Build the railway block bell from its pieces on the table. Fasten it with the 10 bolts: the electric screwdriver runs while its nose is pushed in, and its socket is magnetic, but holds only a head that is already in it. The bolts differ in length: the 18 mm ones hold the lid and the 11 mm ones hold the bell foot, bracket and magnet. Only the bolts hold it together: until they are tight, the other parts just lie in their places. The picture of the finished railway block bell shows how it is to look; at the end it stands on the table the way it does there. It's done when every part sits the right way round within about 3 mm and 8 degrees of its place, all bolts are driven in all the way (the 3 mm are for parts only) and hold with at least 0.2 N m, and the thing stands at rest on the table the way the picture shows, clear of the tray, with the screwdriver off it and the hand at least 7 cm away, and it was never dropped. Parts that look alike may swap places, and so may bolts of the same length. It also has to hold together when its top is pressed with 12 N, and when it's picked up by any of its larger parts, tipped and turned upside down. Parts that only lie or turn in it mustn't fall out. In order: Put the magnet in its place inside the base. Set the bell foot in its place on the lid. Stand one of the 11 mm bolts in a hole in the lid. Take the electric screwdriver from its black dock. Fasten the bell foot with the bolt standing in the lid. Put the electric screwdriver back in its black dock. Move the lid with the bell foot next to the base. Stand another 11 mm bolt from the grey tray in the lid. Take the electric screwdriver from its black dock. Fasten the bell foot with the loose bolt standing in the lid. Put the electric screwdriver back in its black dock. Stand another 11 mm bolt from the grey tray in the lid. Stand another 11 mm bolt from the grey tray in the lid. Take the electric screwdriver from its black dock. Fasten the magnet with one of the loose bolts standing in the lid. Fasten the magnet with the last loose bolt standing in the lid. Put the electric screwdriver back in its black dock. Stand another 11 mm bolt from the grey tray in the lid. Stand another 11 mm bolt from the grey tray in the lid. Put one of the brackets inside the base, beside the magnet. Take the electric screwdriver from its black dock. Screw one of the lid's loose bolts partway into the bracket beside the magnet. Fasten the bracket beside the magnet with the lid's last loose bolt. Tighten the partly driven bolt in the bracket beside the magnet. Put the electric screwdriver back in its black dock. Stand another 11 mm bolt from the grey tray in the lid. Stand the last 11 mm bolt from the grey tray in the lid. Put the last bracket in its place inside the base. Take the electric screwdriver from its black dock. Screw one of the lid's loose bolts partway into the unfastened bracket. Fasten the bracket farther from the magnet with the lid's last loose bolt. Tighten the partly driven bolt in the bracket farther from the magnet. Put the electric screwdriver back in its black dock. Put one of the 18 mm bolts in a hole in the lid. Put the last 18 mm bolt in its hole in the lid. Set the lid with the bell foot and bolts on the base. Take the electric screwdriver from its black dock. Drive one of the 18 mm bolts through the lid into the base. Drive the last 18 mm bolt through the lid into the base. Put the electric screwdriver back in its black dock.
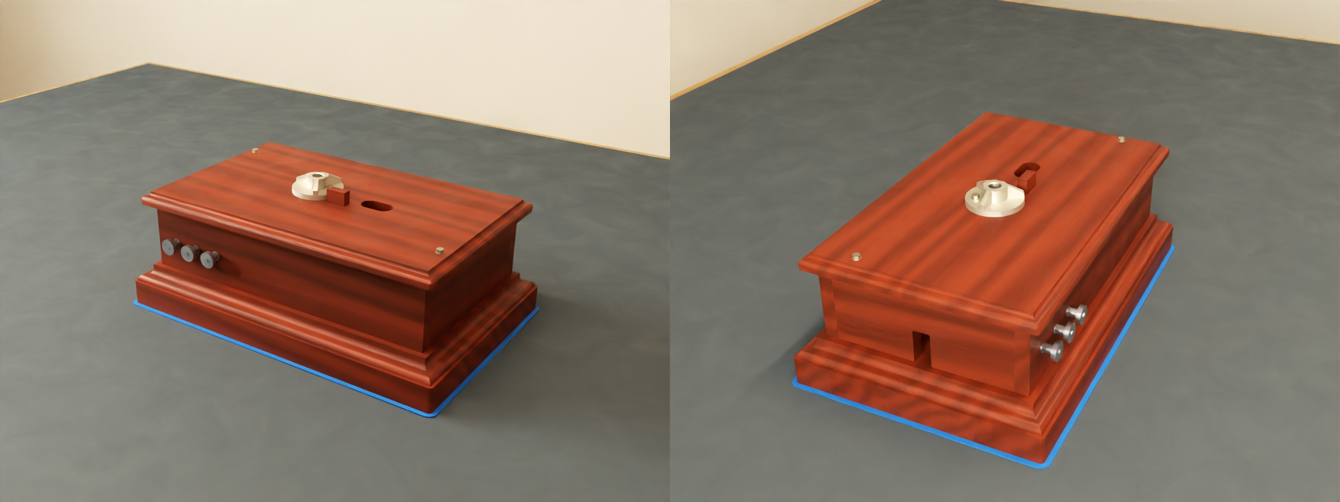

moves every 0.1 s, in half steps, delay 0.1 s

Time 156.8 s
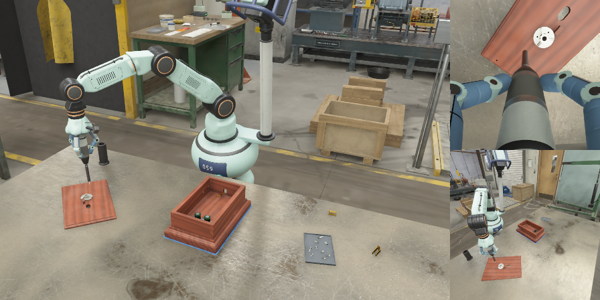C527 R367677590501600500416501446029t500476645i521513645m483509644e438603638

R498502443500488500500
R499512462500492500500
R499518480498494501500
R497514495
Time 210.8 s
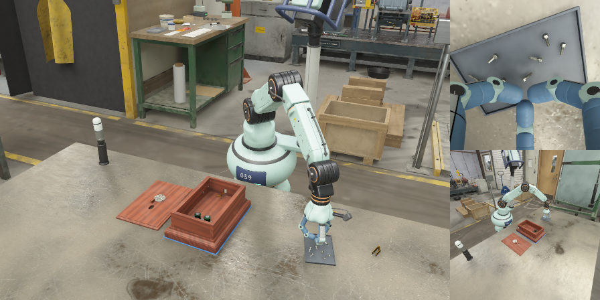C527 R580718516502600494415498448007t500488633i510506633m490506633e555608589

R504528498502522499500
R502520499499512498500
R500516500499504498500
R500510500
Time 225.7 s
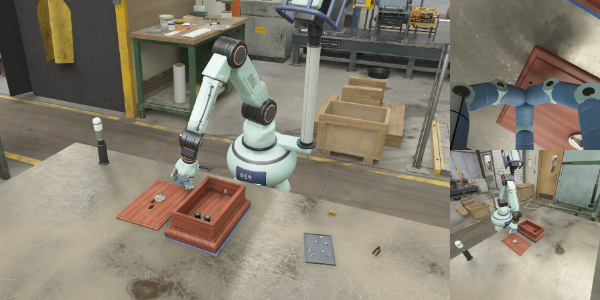C527 R462718604483594529449517415000t500493632i507504633m493504632e506586619

R500508500
hold
hold
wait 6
R499504498
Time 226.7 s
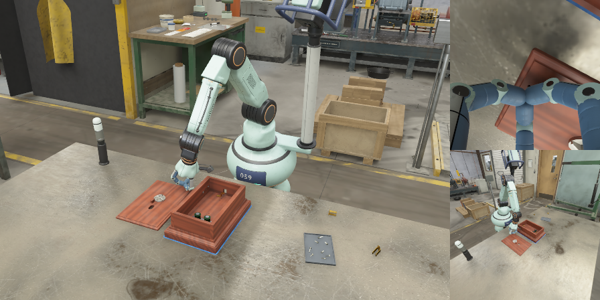C527 R462719604483594529449517416000t500493632i507504633m493504632e505586619

hold
R500504500
R501504502
hold
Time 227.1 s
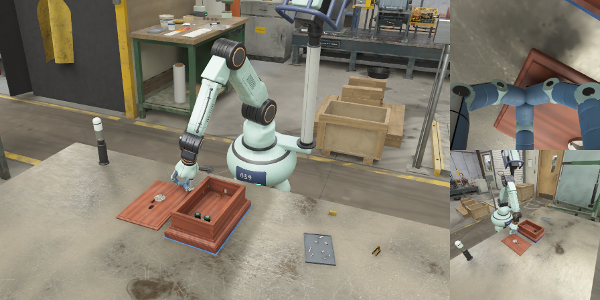C527 R462720604483594529449517416000t500493632i507504632m493504632e505587618

hold
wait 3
R500502500
hold
hold
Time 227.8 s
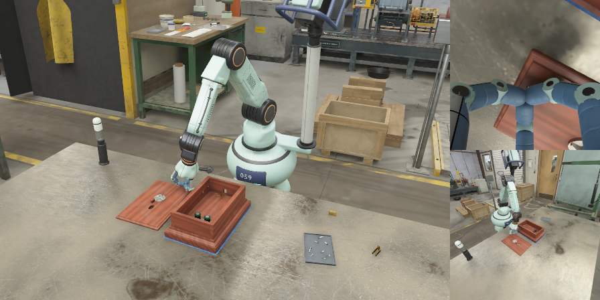C527 R462720604483594529449517416000t500492632i507504632m493504632e505587618

hold
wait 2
R499502503501500502500
hold
R499502503t500505497
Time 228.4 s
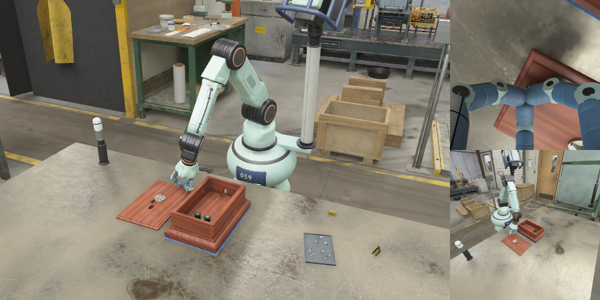C527 R462720604483594529449517416000t500492632i507504632m493504632e505587618

R497500504502500499500
R496500502
R497502499
R498502496
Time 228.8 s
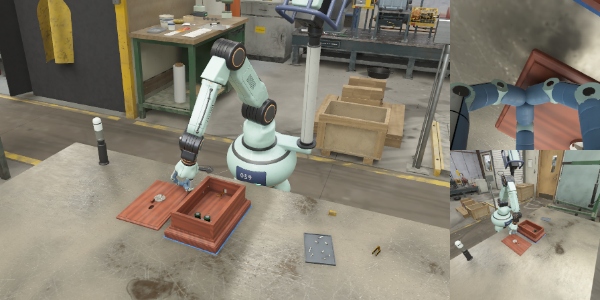C527 R462720605483594530449518416000t500493632i507504632m493504632e505587618

R500502496m506496495
R503502496
R504502498
hold
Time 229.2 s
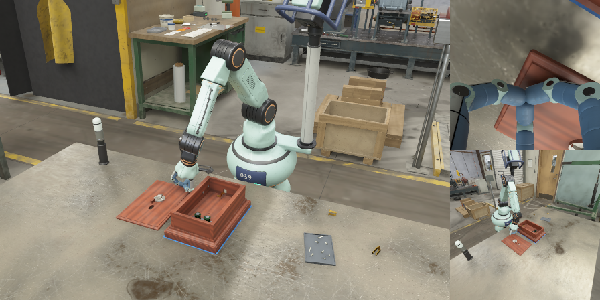C527 R462721604483594530449518416000t500493632i507504633m493504632e505587617

R503502501
R502502504
R500502504
R500502504
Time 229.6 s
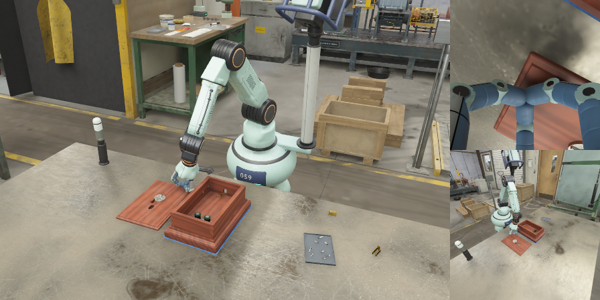C527 R462721604483594530449518416000t500493632i507504633m493504632e505587618

R497502504
R496500502
R496502497
hold
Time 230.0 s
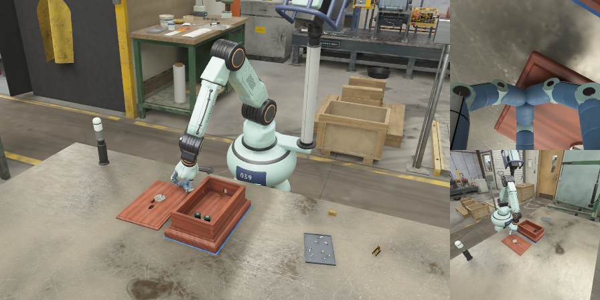C527 R462721605483594530449518416000t500493632i507504633m493504632e504588617

R498502496
R500502496
R501502497
R502500499
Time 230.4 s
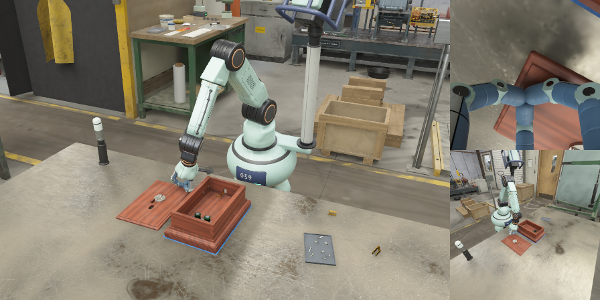C527 R462721604483594530449518416000t500493632i507504632m493504632e504588617

hold
R500502500
hold
R500504500
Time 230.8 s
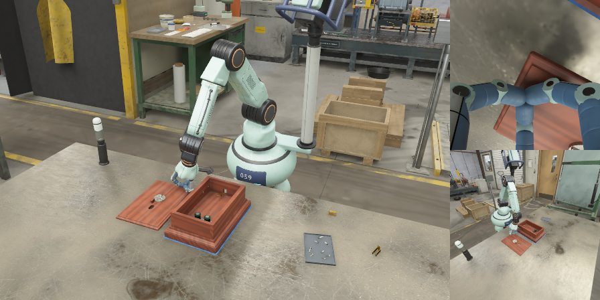C527 R462721604483594530449518416000t500493632i507504632m493504632e505587617

hold
hold
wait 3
Rt500502499i496498498m503498498
Rt500499500i501500500m501500500
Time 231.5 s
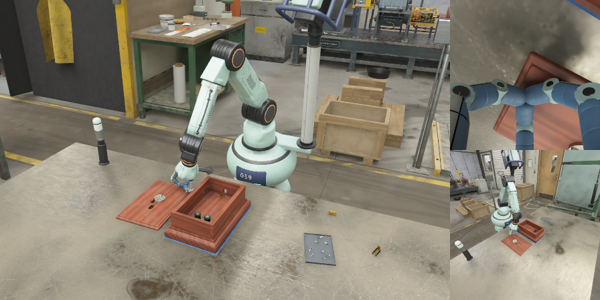C527 R462721604483594530449517416000t500493632i507504633m493504632e504587617

Rt500498500i502501500m498501500
Rt500496500i504503500m496502500
Rt500495500i505503500m496503500
R500502500
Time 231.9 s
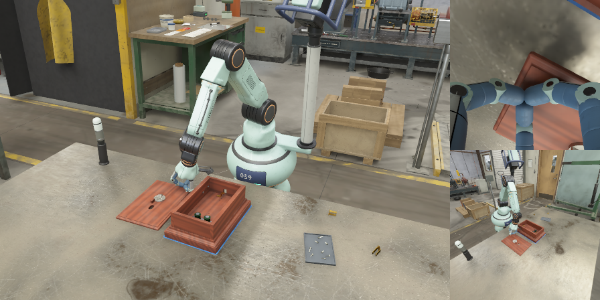C527 R462721604483594530449518416005t500489632i507504631m490505632e504588617

Ri506503502
Ri506503503
R500500500t500496500i510506503m496502500
R500496500i511507503
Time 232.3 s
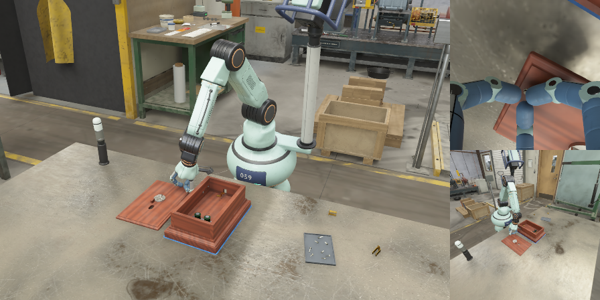C527 R462721604483594530449518416010t500486632i510505631m488507632e505587617

R502496499t500496501i511507503
Rm498501501
R500500500i505503502
Ri502502501
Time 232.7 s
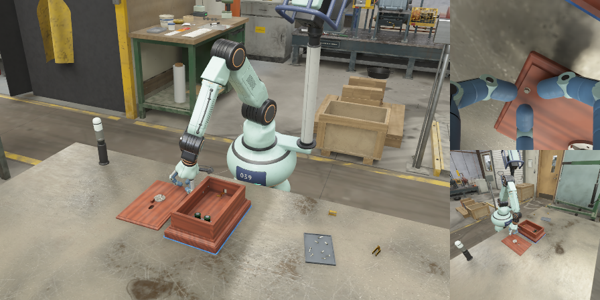C527 R462720604483594530449518416023t500482633i519511634m485508633e505587618

Ri501501501
Ri500500501
Ri499500501
Ri498500501
Ri498499500
Ri497499500
Ri497499499
Ri497499499
Ri497499499
Ri498499499
Ri498499499
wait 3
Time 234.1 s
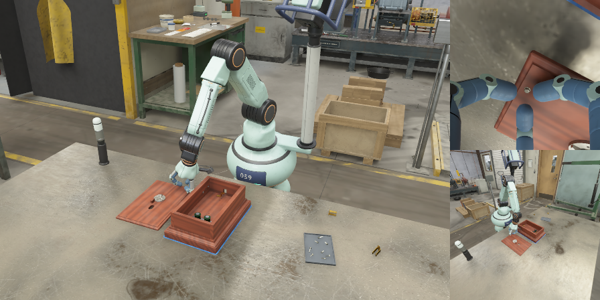C527 R462720604483594530449518416019t500482633i515509632m485508633e505587618

Ri501500500
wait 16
R500494500
R498482501
R498464501
R500444500
R502428499
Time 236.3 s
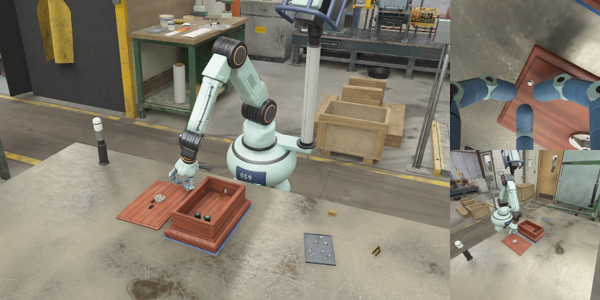C527 R462715604483594530449518416019t500482633i515509632m485508633e508583622

R501418502
R499420503
R498428501
R500438500
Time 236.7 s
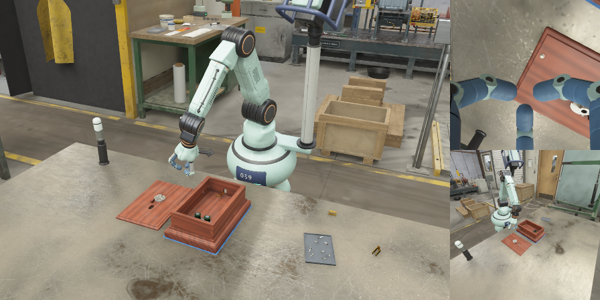C527 R462697605483594530449517416019t500482633i515509632m485508633e516575631

R500452500
R500464500
R501474497
R501484497
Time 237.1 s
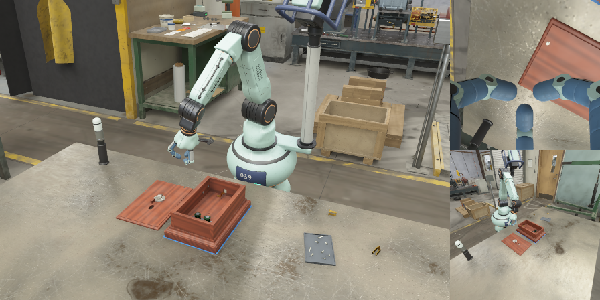C527 R462687605483594530449518416019t500482633i515509632m485508633e520573635

hold
hold
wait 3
Rt500496503i503502503m497502503
Rt500482512i516509513m484509512
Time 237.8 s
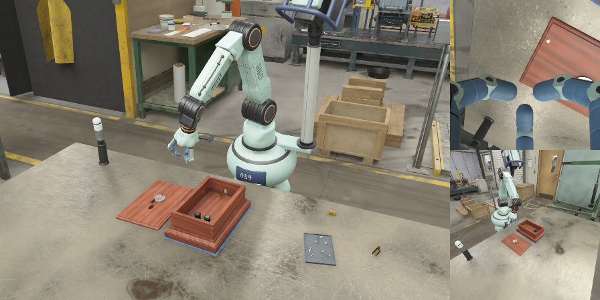C527 R462686604483594530449518416020t500482633i515509632m485509633e520573635

Rt500461516i536521517m464521516
Rt500450512i544525512m456526512
Rt500455503i538522503m462522503
Rt500472497i525514497m475514497
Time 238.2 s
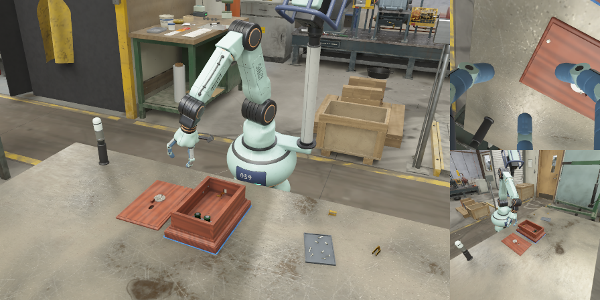C527 R462686604483594530449518416107t500438650i553530650m447530650e520573635

Rt500487497m487507497
hold
hold
hold
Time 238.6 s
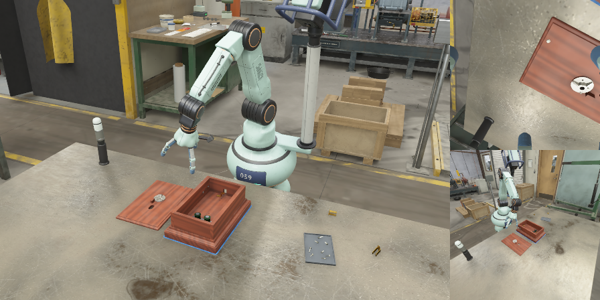C527 R462686604483594530449518416142t500418647i570540647m429541647e520573635

hold
hold
B500498500
B500491500
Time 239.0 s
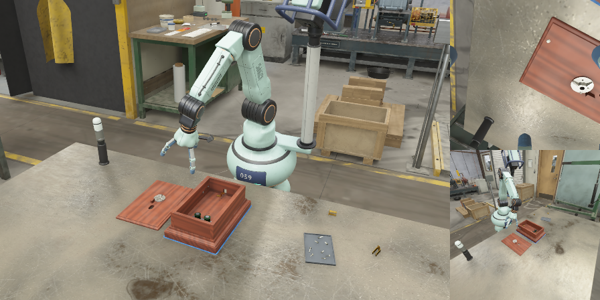C527 R462686604483594530449518416142t500418647i570540647m429541647e520573635

B499483500
B498476500
B498473500
B499475500
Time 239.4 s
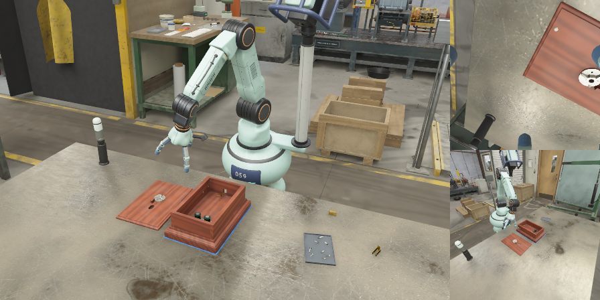C527 R452686610483594530449518416142t500418647i570540647m429541647e511573640

B499480500
B500488500
hold
hold
